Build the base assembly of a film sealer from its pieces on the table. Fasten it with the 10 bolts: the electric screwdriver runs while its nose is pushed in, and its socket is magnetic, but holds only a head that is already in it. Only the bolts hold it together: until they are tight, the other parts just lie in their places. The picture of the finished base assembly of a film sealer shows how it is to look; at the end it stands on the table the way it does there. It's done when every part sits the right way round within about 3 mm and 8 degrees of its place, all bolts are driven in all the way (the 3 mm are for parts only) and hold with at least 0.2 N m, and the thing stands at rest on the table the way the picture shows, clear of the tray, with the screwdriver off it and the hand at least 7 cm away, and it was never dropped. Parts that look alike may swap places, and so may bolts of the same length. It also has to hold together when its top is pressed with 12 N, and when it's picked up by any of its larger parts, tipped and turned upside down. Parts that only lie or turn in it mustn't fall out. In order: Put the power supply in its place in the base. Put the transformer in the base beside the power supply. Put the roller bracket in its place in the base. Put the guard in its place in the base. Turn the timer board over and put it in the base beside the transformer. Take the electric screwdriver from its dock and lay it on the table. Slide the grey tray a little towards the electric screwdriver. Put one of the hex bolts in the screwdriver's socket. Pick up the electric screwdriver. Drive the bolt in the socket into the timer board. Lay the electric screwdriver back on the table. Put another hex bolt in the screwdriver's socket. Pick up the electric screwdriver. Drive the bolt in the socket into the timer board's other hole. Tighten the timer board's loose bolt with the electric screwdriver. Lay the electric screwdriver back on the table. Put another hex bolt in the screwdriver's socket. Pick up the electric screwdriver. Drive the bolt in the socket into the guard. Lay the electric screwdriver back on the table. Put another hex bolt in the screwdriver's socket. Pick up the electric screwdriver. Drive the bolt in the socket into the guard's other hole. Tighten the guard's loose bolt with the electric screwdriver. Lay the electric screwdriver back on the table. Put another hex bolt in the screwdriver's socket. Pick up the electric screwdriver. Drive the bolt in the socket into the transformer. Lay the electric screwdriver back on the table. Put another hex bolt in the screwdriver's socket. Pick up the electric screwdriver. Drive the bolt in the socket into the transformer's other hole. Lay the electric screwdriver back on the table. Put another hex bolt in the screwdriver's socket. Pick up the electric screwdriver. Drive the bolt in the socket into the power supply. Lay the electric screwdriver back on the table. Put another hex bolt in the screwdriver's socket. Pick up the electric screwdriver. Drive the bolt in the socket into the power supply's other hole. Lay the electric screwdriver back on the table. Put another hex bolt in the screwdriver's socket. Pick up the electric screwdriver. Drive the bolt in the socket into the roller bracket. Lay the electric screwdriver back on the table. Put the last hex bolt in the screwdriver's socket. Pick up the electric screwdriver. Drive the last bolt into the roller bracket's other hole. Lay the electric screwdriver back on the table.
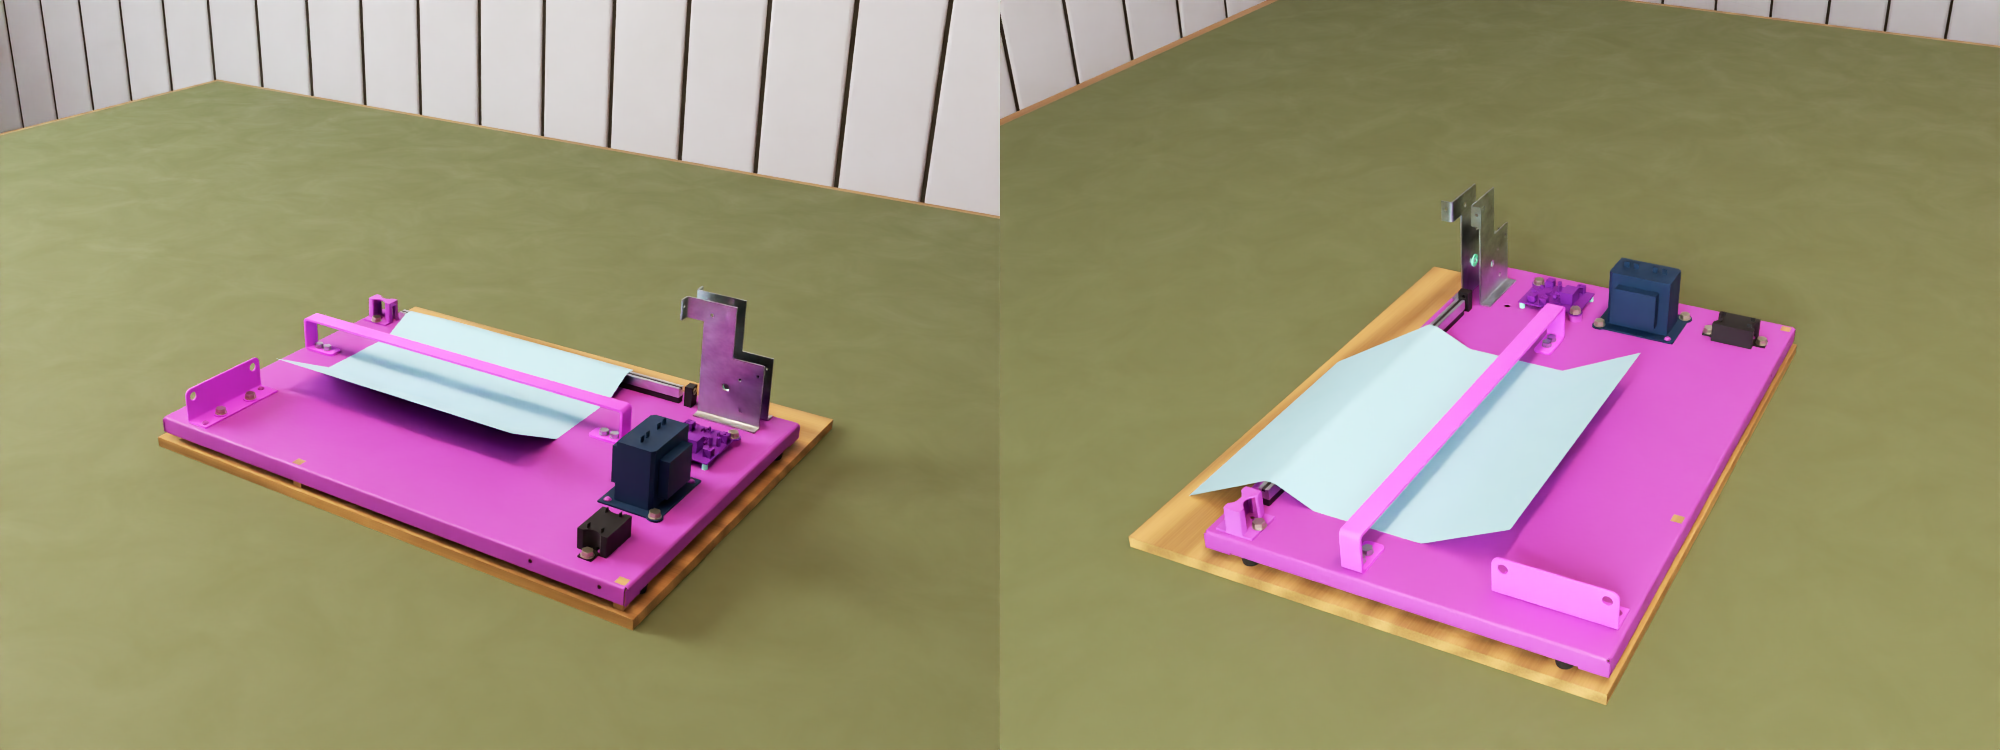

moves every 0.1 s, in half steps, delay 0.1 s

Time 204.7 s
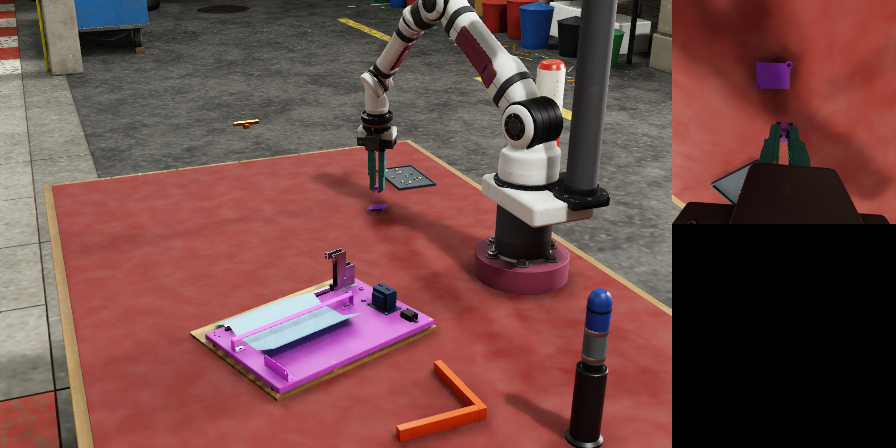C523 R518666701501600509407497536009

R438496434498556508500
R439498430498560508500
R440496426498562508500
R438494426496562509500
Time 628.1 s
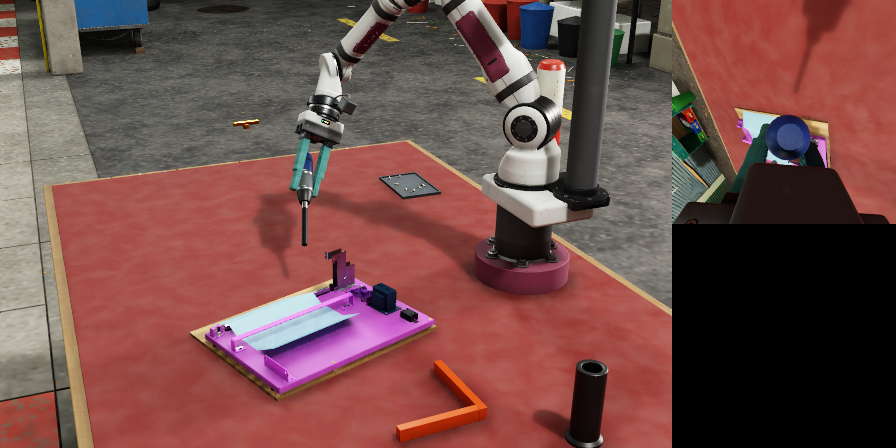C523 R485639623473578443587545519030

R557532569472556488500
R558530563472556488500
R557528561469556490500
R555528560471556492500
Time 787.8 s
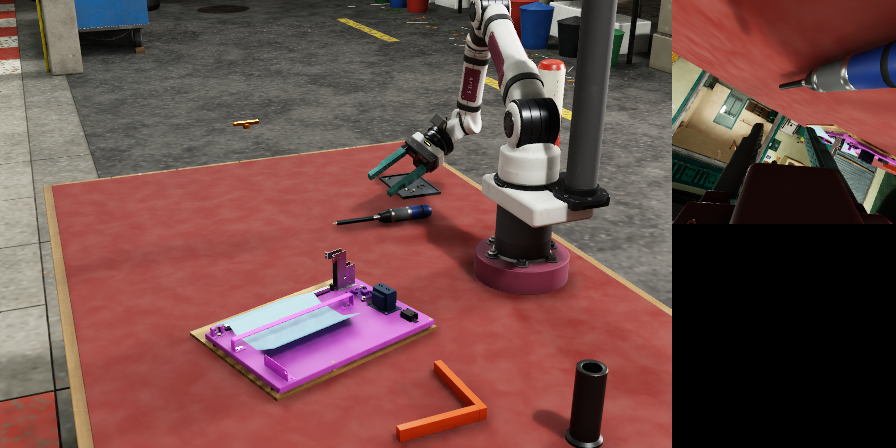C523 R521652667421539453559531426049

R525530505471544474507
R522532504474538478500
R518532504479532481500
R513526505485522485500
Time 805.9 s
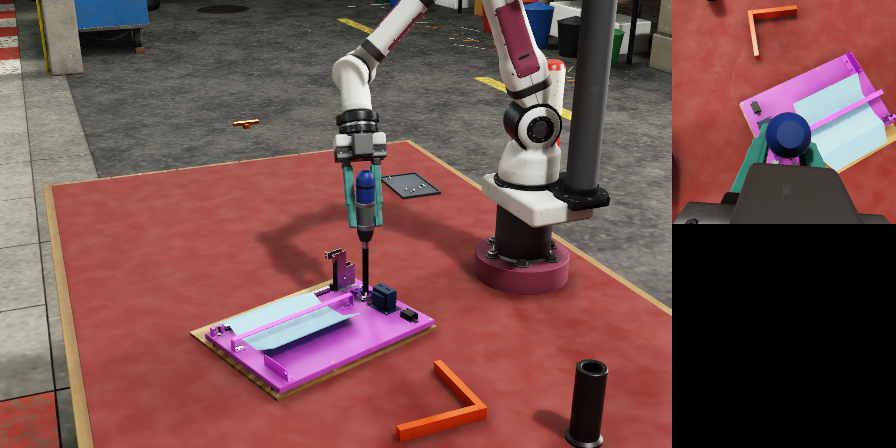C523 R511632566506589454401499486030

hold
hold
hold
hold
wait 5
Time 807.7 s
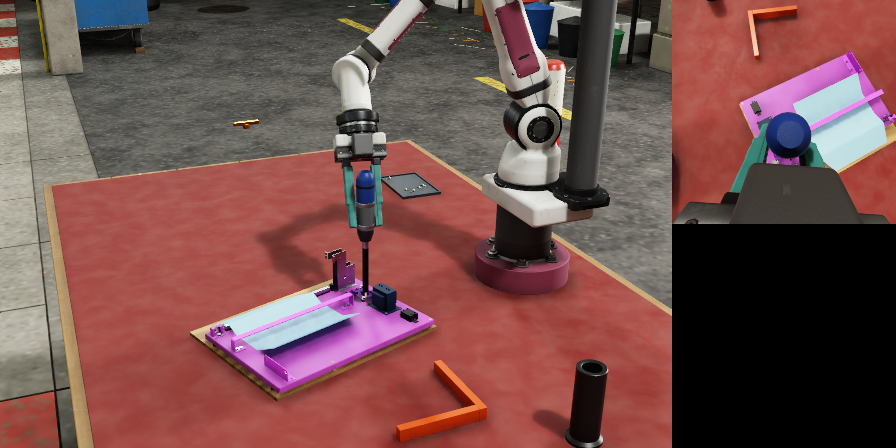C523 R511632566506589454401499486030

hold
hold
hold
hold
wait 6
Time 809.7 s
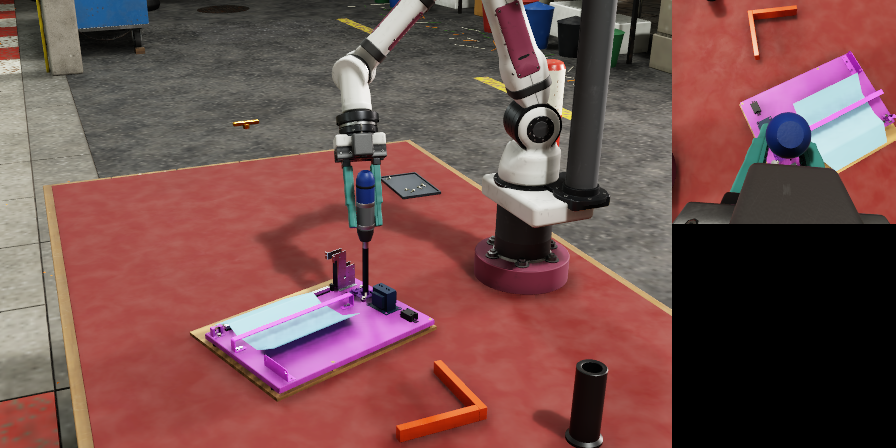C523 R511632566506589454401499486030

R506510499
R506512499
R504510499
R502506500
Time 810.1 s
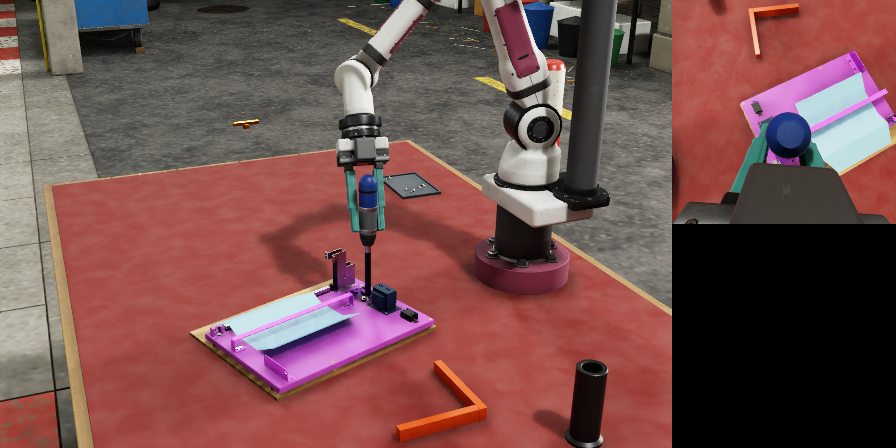C523 R512635565506588454401499486030

hold
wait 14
R500500500
R500502500
R500504500
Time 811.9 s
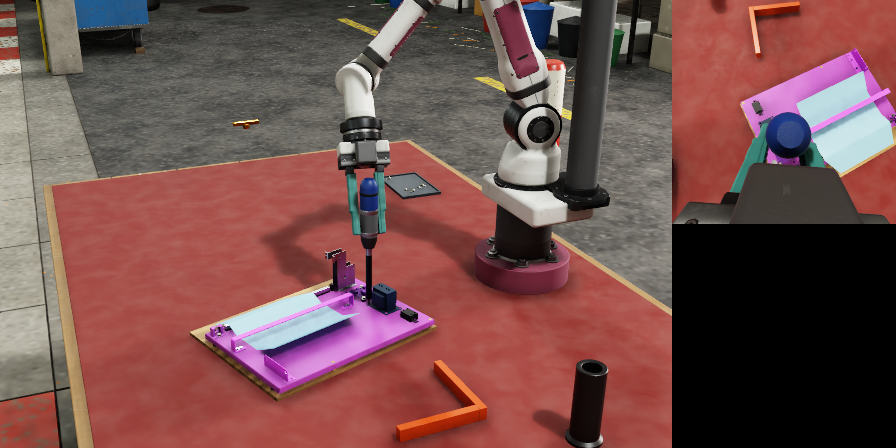C523 R512636565506589454401499486030

R500504500
R500502500
hold
R500500500
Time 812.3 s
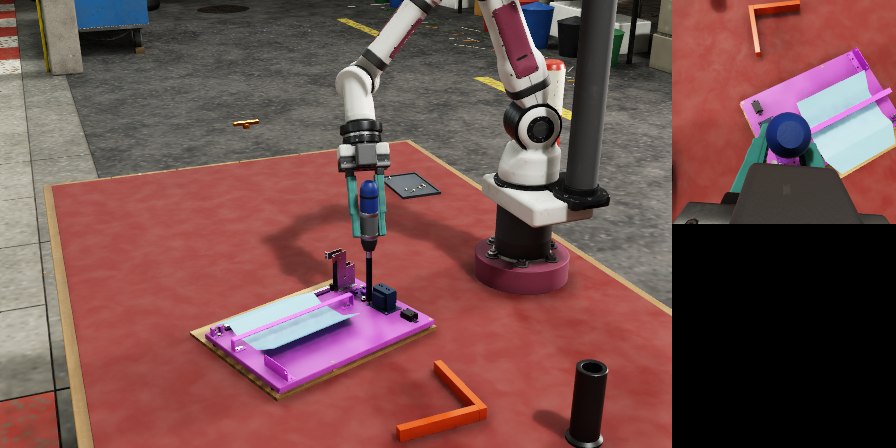C523 R512637565506589454401499486030

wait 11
R502500500
R505502503
R504502503
R502502500
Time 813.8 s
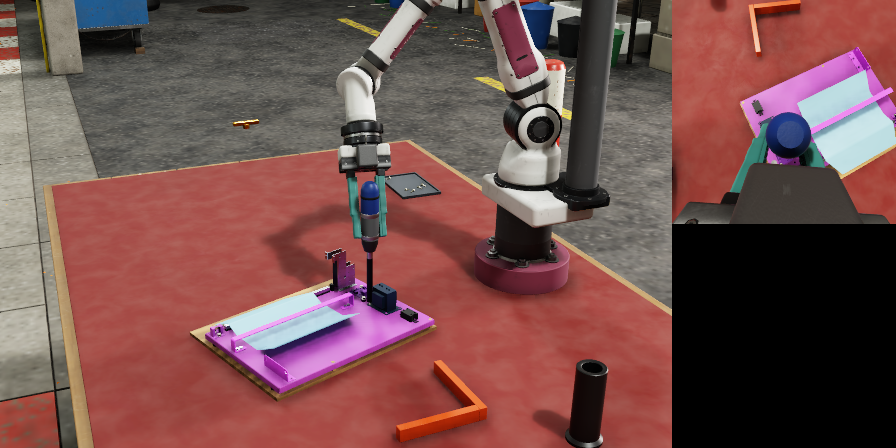C523 R513637566505588453401499486030

hold
R502504498
hold
hold
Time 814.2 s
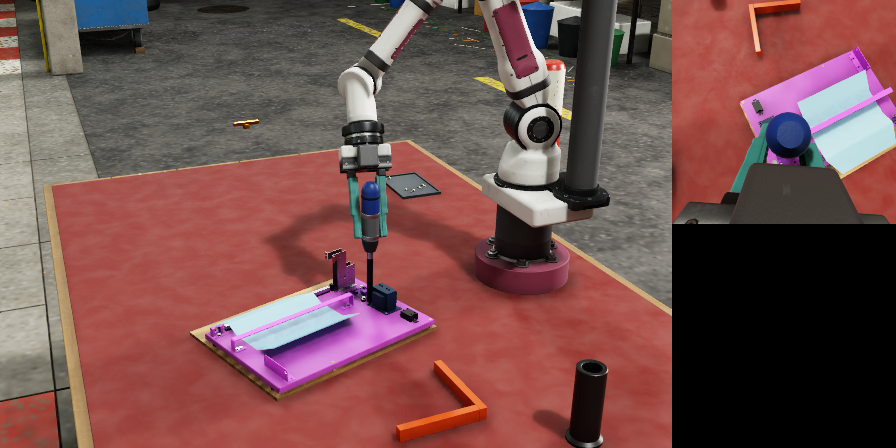C523 R513637566505589454401499486030

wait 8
R500502500
hold
R500504502
hold
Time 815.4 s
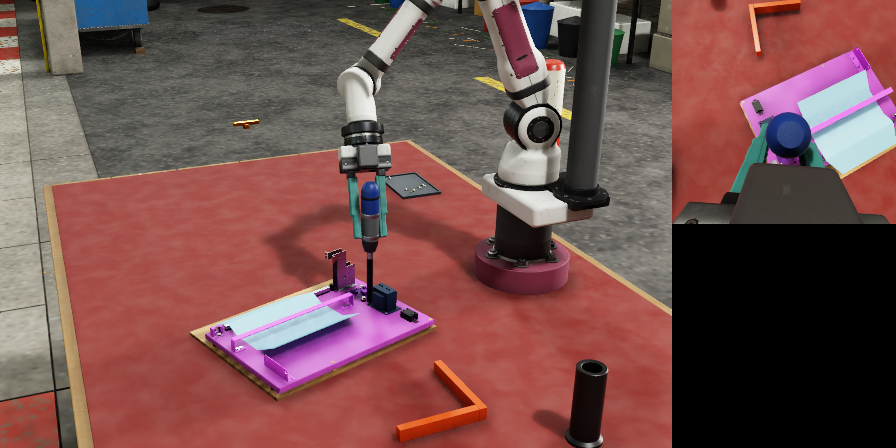C523 R512637566506588453401499486030

R498502500
R496502499
R496504499
hold
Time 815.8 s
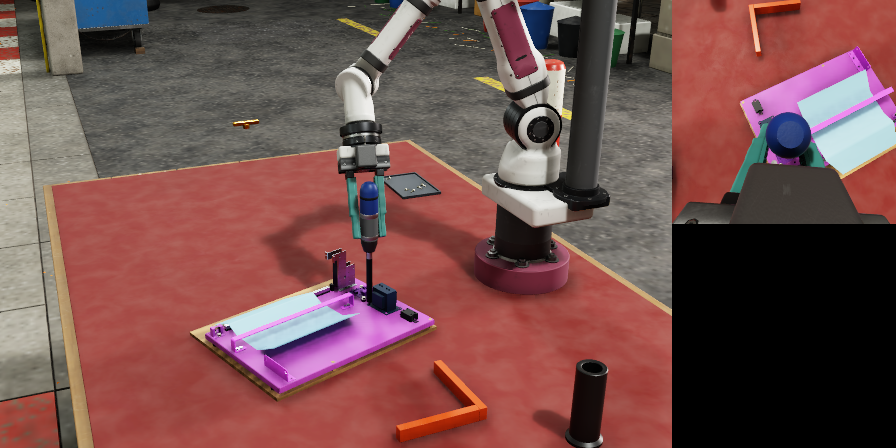C523 R512637566506588454401500486030

R498502500
hold
R498502498
R500504498
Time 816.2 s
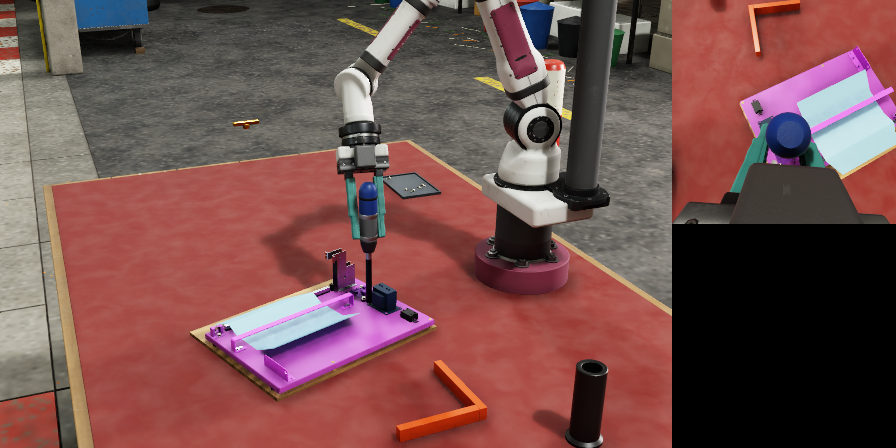C523 R512637565507589454401500486030

hold
R502502500
hold
R504502501
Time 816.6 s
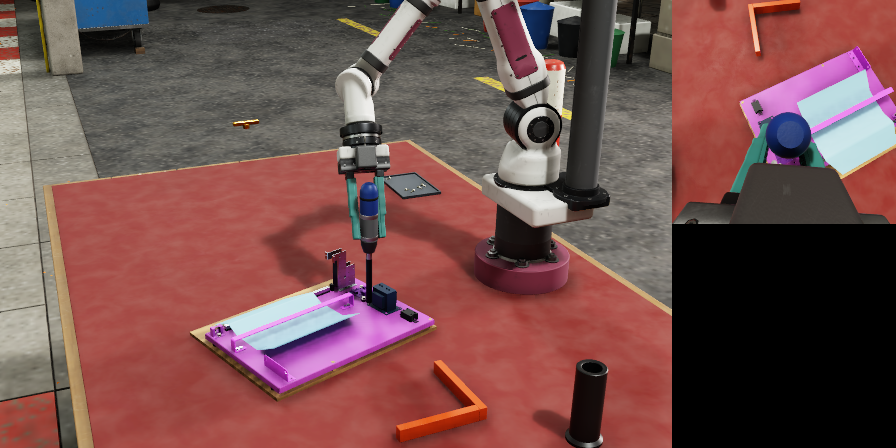C523 R512637565506588454401499486030

hold
hold
R502502500
hold
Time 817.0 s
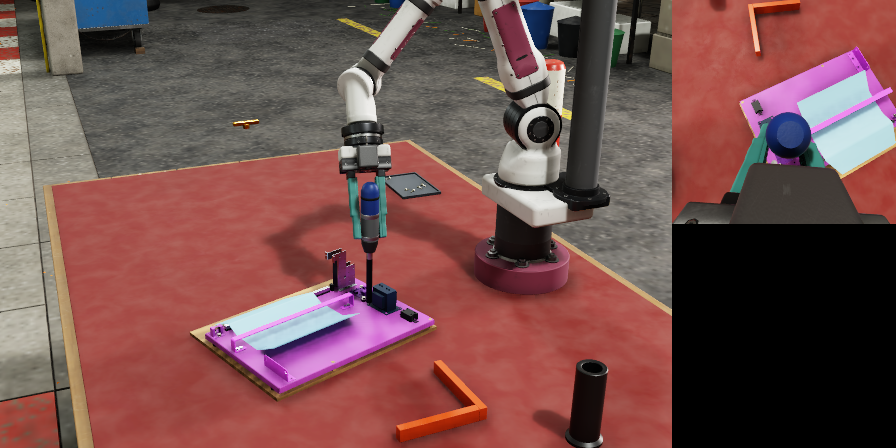C523 R512637566505588454401499486030

hold
R500504500
hold
R498502500
hold
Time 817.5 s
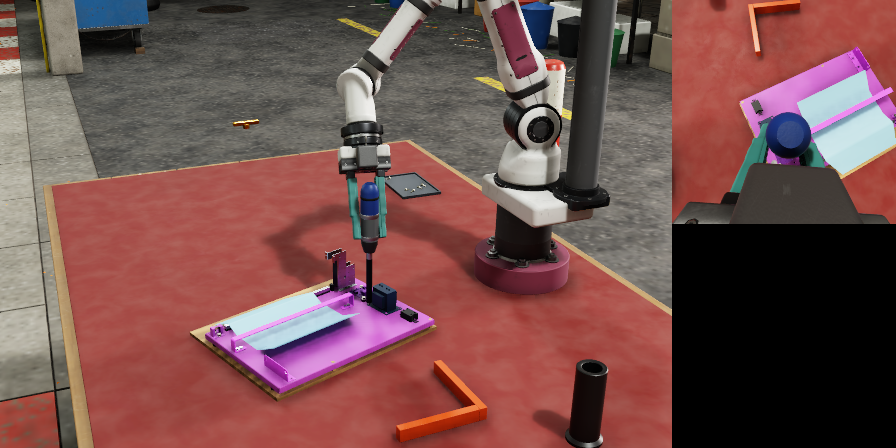C523 R512637565506588454401499486030

R500502500
R502502500
hold
hold
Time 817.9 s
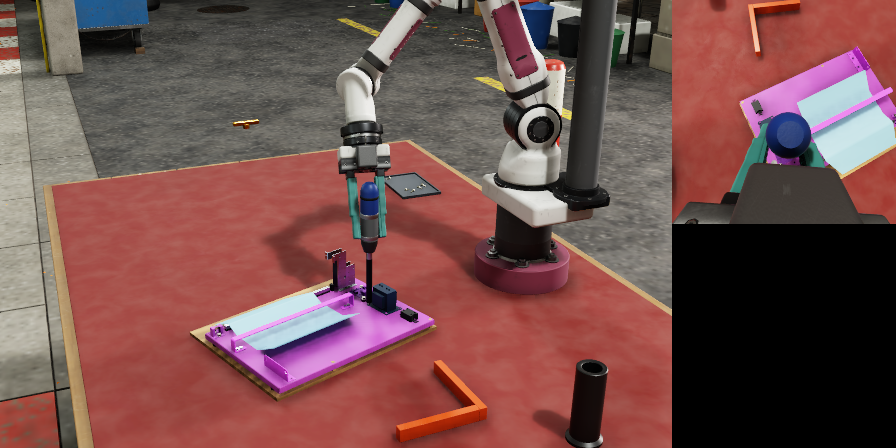C523 R512637566506588454401499486030

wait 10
R500500500
R498498500
hold
R498498500
R498500500
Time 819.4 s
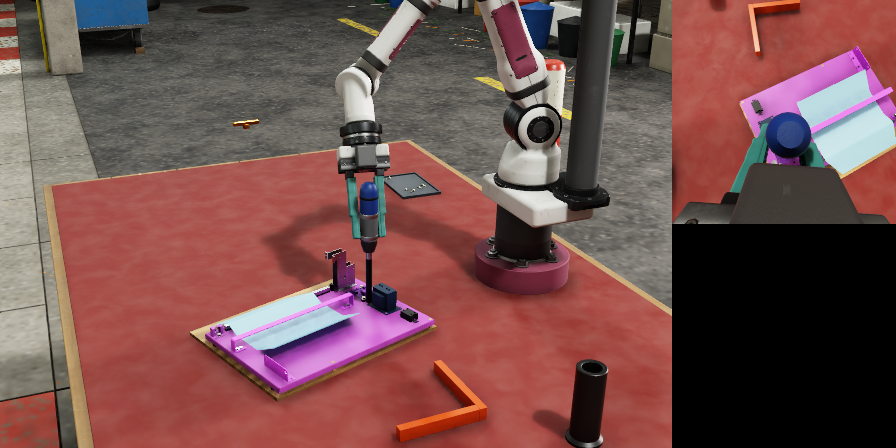C523 R512637565506589454401500486030

R498502500
R498502500
hold
R498502500
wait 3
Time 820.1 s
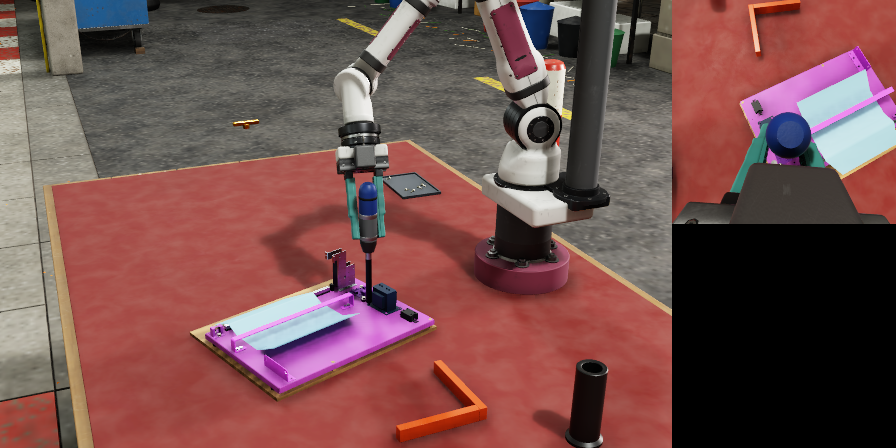C523 R512637565507588454401500486030

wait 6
R500502498
R502502498
R502502498
R502502498
R504502501
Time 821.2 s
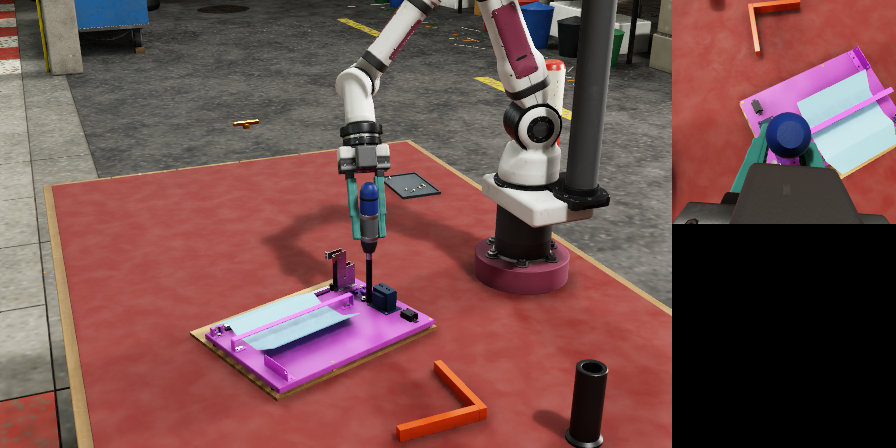C523 R512637565506589454401499486030

hold
R504502501
R504502501
R504502503
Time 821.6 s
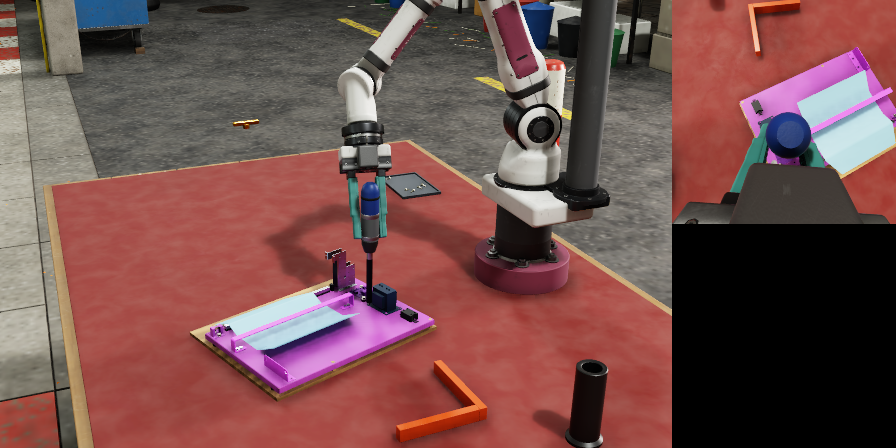C523 R512637565505588454401498486030

hold
R502502502
R500502502
hold
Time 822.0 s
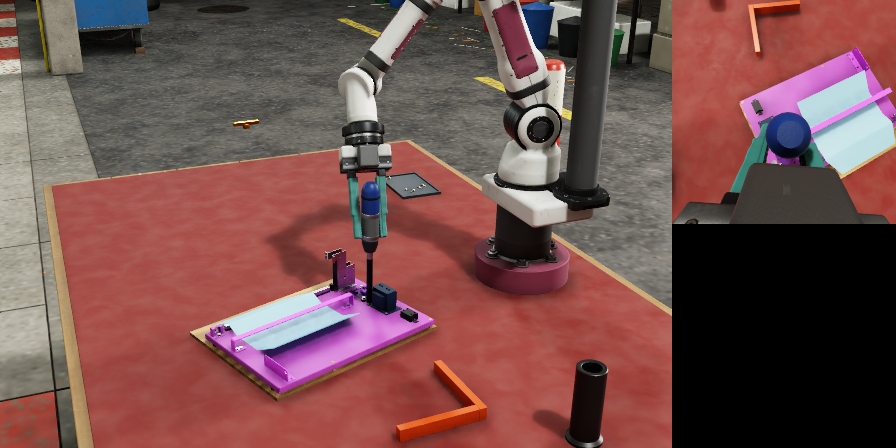C523 R512637566505588453401499486030

R498502502
hold
R498502500
hold
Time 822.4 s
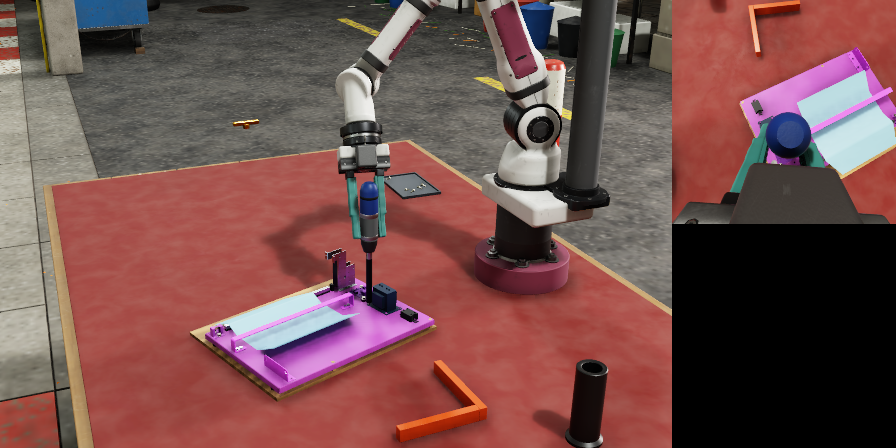C523 R512637566506588453401499486030

hold
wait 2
R502502500
R504502501
hold
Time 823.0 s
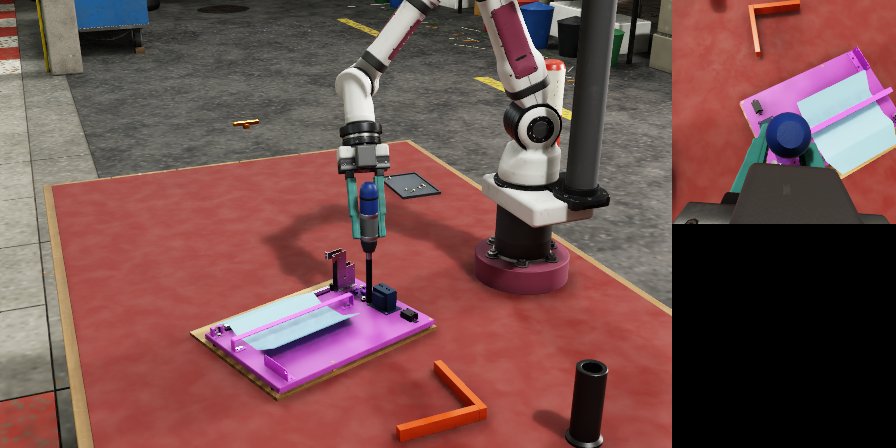C523 R512637566506588453401499486030

hold
hold
R500502500
hold
hold
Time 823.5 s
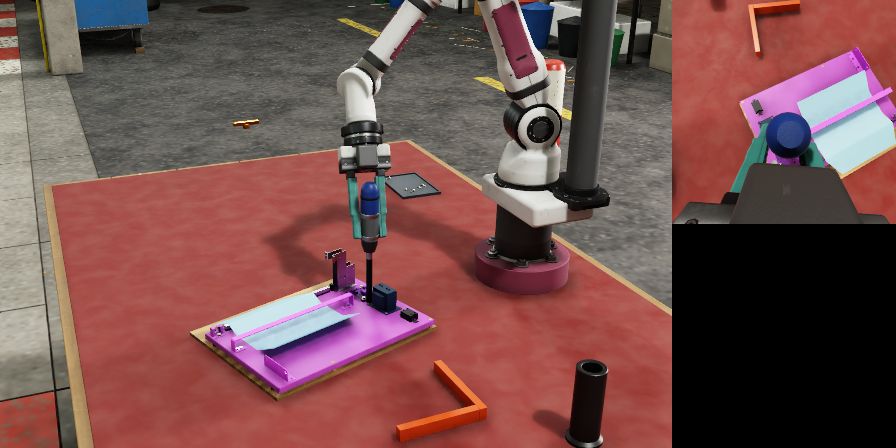C523 R512637566506588453401499486030

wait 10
R500500500
R498496502
hold
R499498504
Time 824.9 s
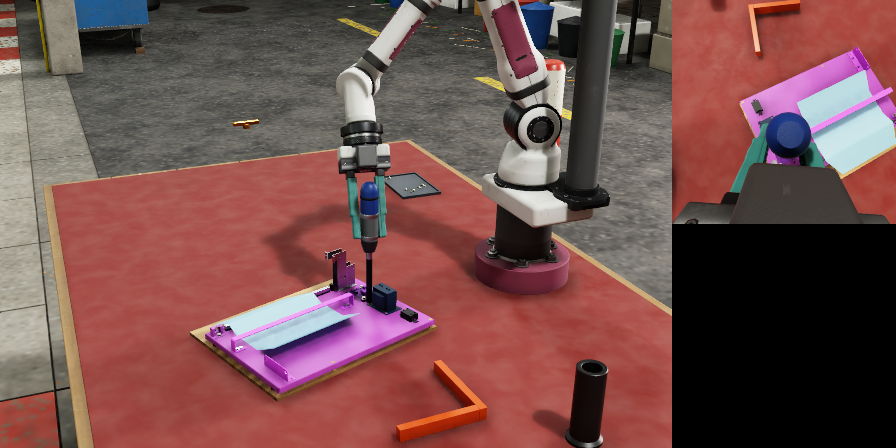C523 R512637566506588454401499486030

hold
R502502502
hold
R500502502
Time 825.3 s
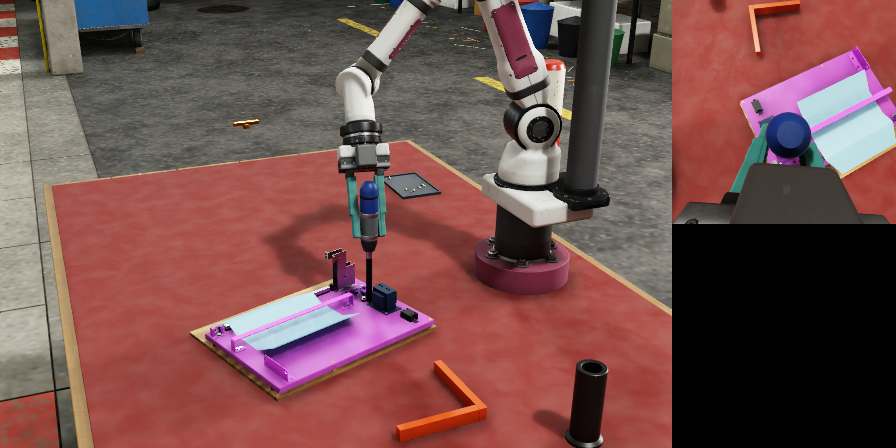C523 R512637566506588453401499486030

hold
hold
hold
hold
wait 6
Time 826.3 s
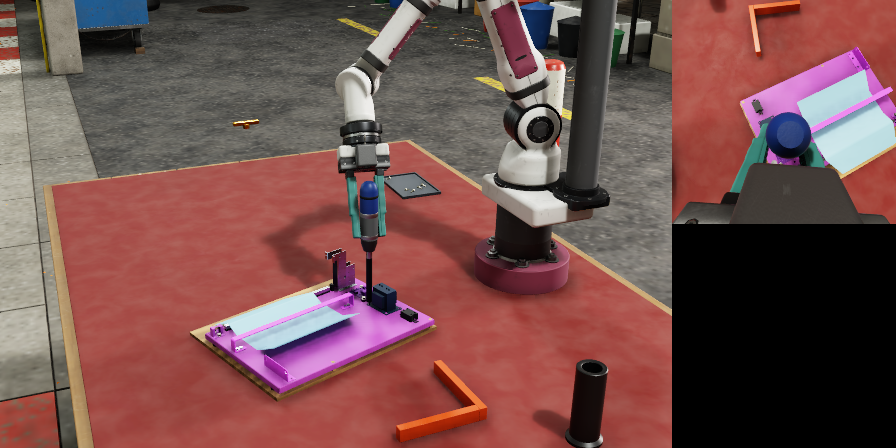C523 R512637566506588453401499486030

hold
R498502500
R498502498
hold
R500502498
hold
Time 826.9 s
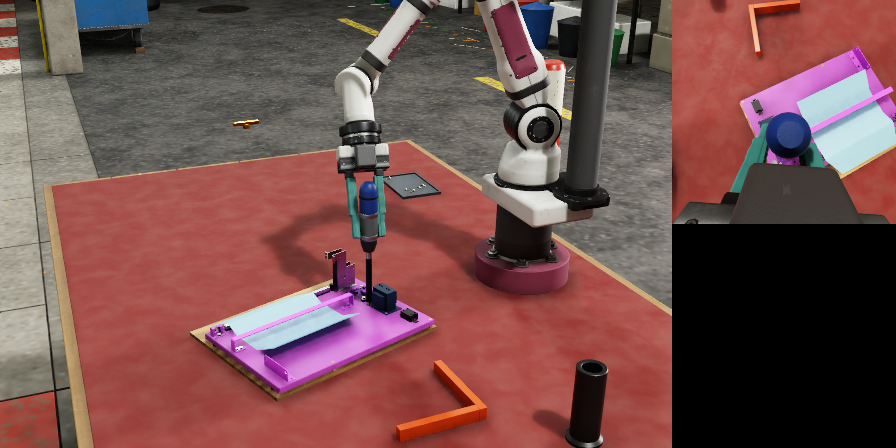C523 R512637566506588454401500486030

R500502498
R501502496
hold
R504500499
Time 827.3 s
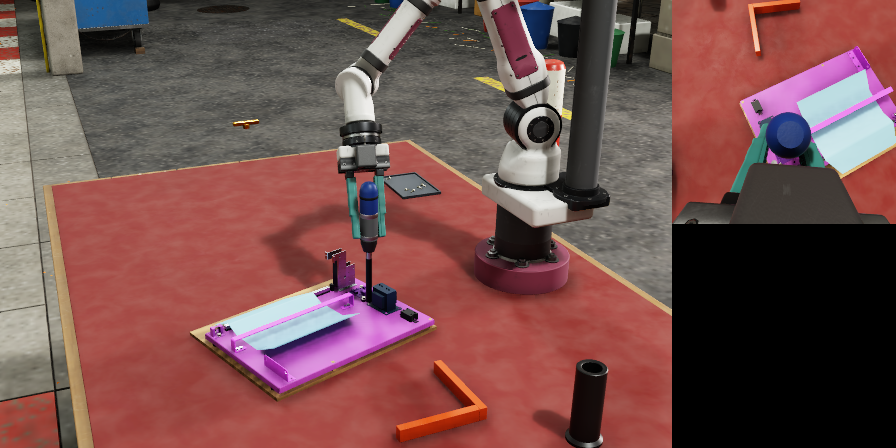C523 R512637565506589454401500486030

R504500501
R502500502
hold
R500500502
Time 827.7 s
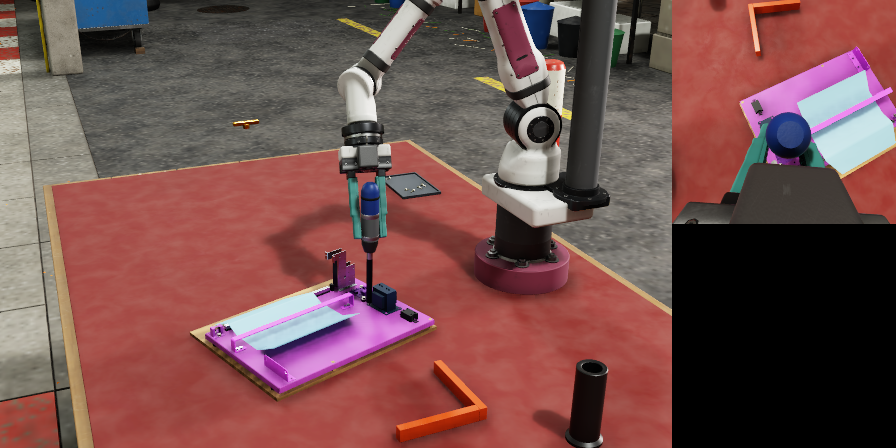C523 R512637566505588453401499486030

R502500502
hold
R502500502
R500502502
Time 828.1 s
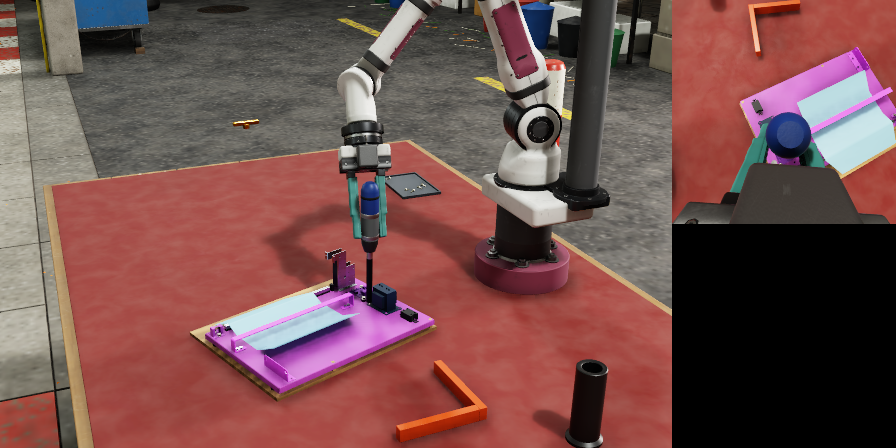C523 R512637566505588453401499486030

hold
R498502500
R500502498
hold
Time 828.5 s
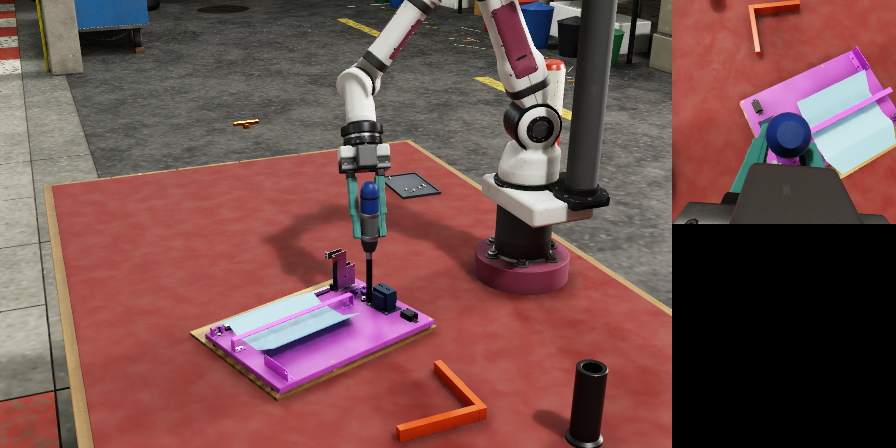C523 R512637566506588453401499486030

R502502498
hold
hold
R500502500
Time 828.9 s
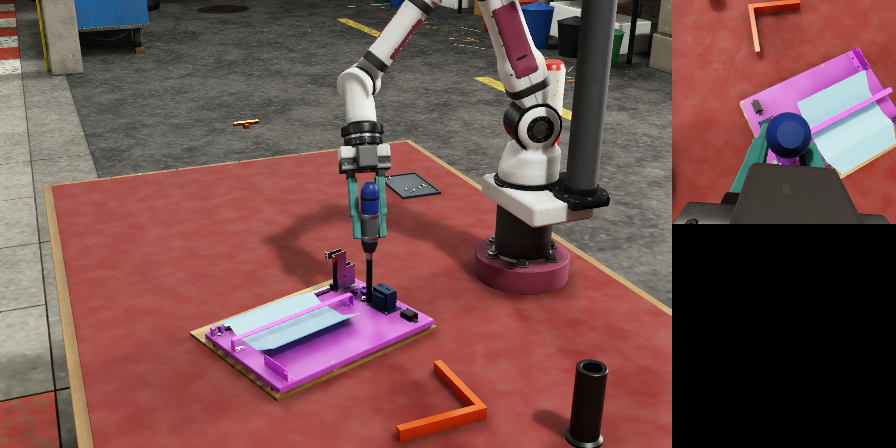C523 R512637565505588454401499486030

hold
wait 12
R500504500
hold
R500504500
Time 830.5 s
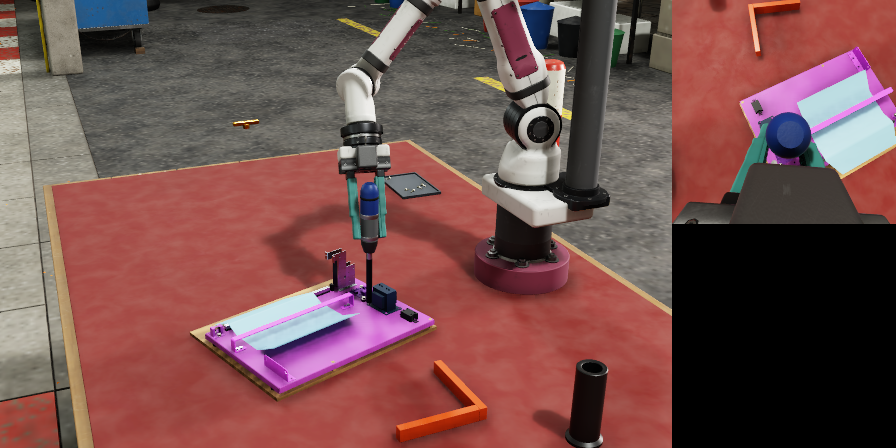C523 R512637566506588454401499486030

R500506500
hold
hold
hold
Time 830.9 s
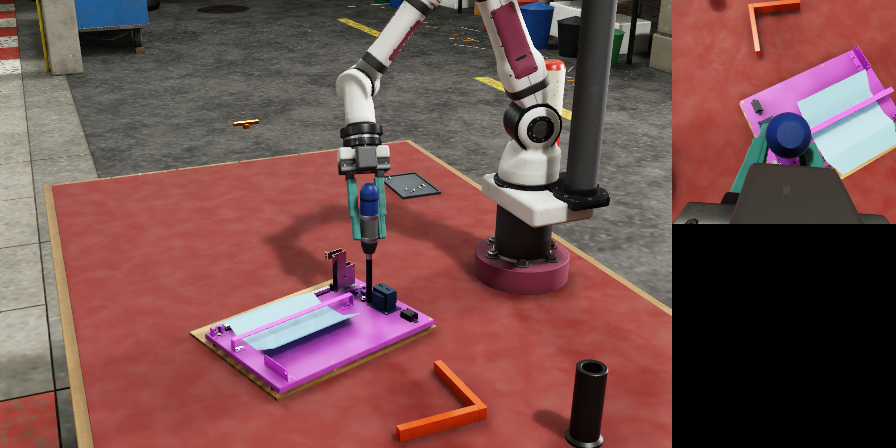C523 R512638566506588453401499486030

R500506500
hold
hold
hold
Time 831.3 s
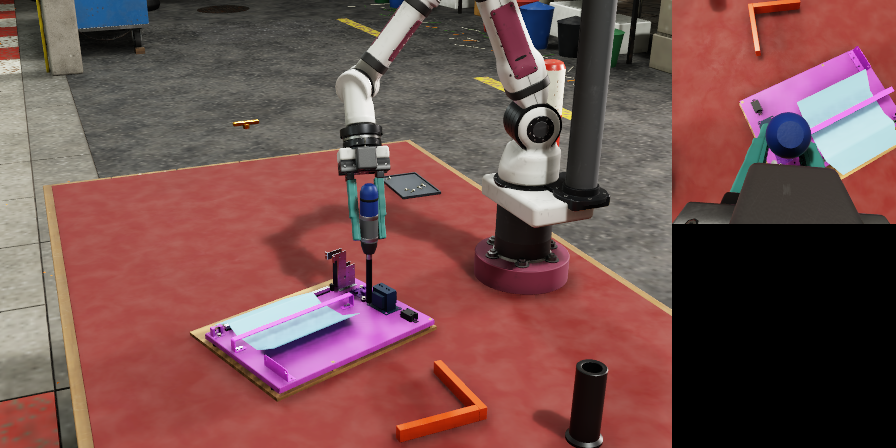C523 R512638566506588453401499486030

hold
R502506500
hold
hold
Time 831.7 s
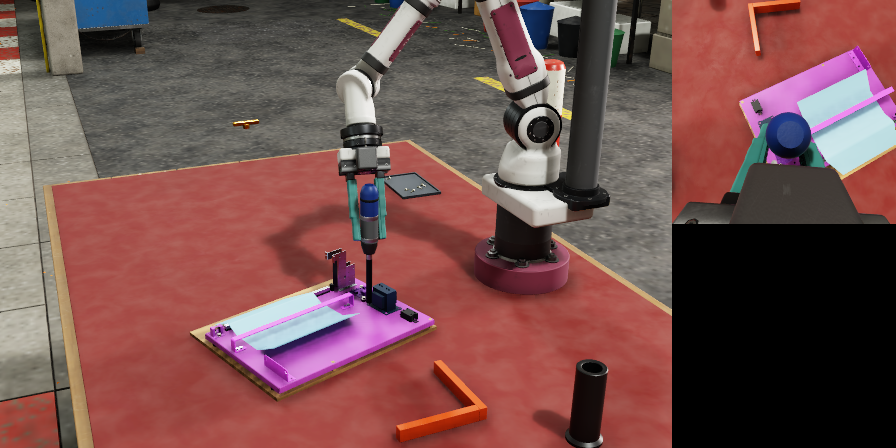C523 R512638566506588453401499486030

R500506500
hold
hold
hold
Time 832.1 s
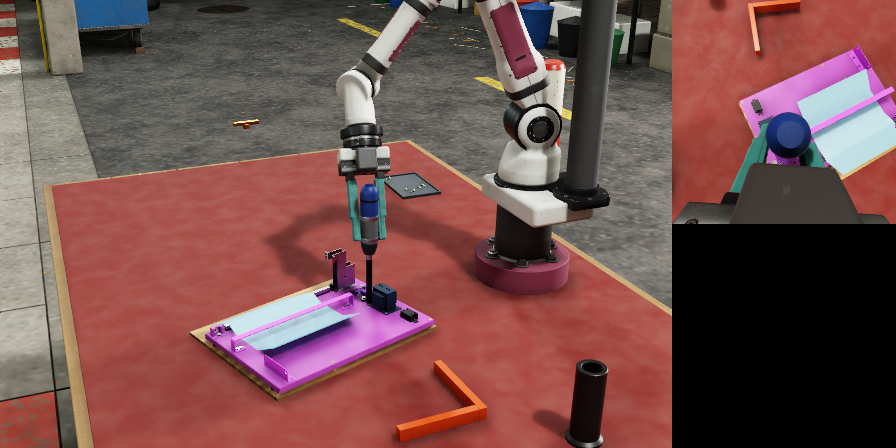C523 R512638566506588453401499486030

R500506500
hold
hold
hold
